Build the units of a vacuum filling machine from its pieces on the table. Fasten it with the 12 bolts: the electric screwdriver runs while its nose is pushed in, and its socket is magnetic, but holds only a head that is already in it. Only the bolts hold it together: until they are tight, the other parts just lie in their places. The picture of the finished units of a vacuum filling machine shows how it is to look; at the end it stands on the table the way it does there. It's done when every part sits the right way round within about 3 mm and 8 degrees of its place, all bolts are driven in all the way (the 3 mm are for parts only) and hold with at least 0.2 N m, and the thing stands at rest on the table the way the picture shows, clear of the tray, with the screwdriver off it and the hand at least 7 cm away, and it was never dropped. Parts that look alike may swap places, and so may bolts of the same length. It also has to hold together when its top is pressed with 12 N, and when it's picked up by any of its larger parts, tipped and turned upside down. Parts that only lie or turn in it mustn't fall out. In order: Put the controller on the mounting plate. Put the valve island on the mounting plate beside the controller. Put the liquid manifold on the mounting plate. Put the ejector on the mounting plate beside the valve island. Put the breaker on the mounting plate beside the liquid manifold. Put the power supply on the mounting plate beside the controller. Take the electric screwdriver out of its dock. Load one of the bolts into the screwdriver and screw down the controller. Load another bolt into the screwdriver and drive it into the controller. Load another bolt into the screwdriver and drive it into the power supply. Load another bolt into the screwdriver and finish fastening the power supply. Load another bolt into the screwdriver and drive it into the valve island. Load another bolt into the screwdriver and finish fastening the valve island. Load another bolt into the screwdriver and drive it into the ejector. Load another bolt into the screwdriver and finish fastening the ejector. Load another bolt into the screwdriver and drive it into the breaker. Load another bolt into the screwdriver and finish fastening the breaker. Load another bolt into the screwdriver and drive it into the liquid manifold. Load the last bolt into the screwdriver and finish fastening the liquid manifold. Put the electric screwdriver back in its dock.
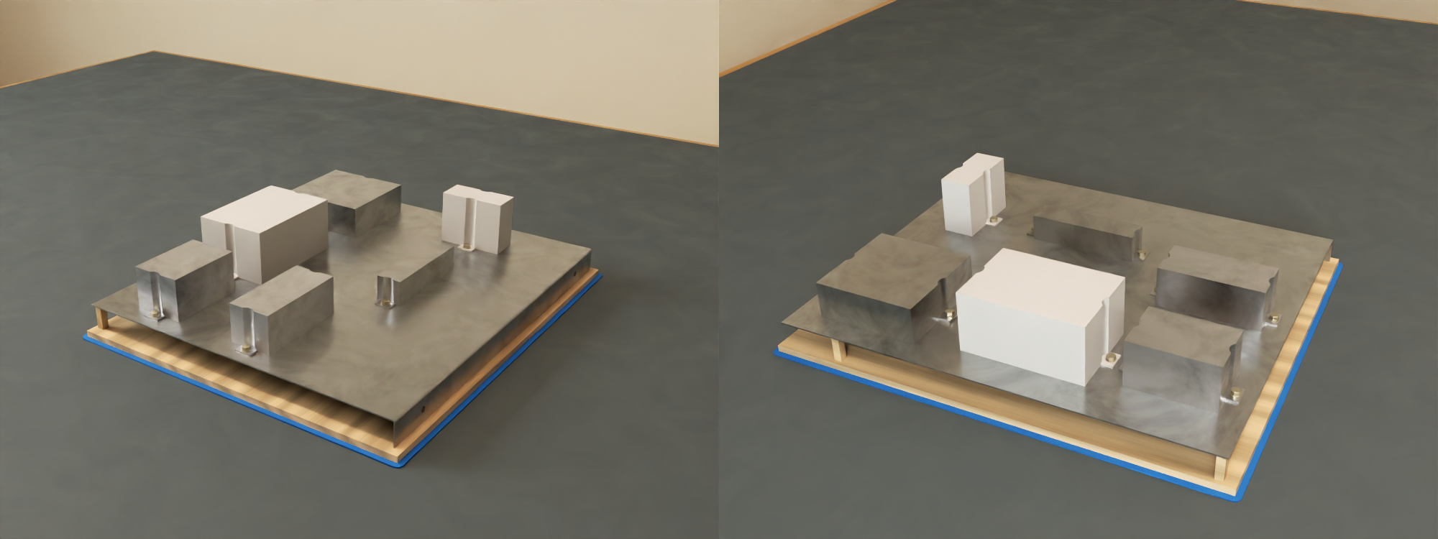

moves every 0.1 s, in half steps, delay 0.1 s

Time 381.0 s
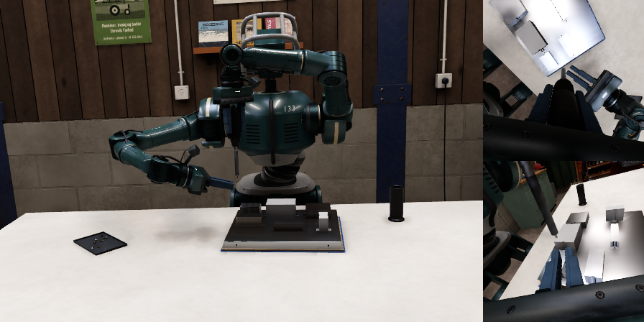C512 R486591601590534528526508404008e399564651 L493551605501600500416501445033e566510618

R405528476532524548500 L496560535502566499500
R401528477532526548497e492468510 L494562536502568499500
R401526477529530548500 L494562532502560499500e498532485
R400522475525532548500 L494560525500546500500
R401524472522534547500 L498556515500528500500
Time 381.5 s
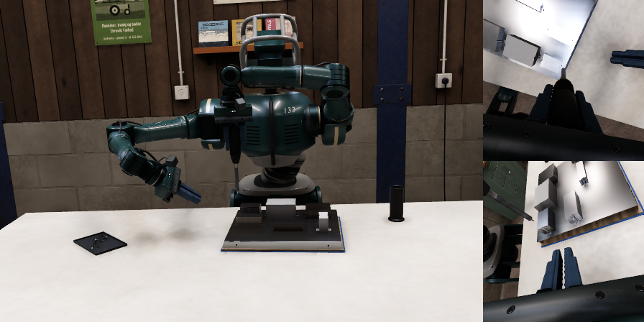C512 R461598596575562523494541409005e397556654 L492567613501600500400501499033e567518613

R402528474522538547500 L501552506500514500500
R402528474519540547500 L503538501
R402526474516542544500 L503522501
R402524474513544544495 L501510502
R401524477512544542500
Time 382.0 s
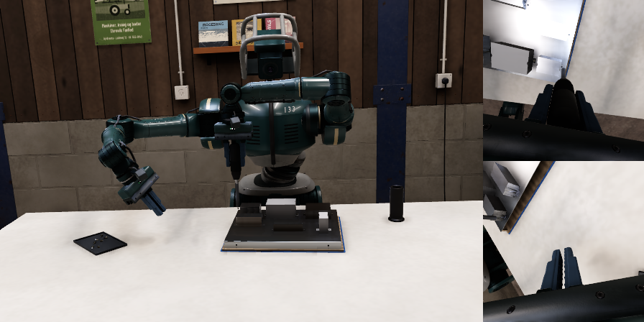C512 R434604589550585515445544429005e397552655 L492579615501600500401501513033e567524610

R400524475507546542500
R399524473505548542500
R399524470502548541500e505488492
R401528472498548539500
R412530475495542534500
